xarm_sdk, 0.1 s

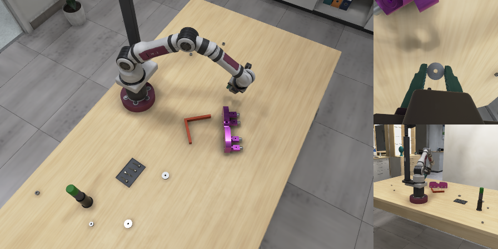R 402 237 80, -29 35 -89, -96 -4 29, 31. Camera 629 -577 1158, -25 43 -87, 86 51 0
arm.set_servo_cartesian([401.6, 237.1, 79.9, 161.9, 20.3, -94.1])
arm.set_gripper_position(325)

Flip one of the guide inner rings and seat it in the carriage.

arm.set_servo_cartesian([427.9, 196.3, 92.8, 165.2, 6.1, -102.4])
arm.set_gripper_position(219)
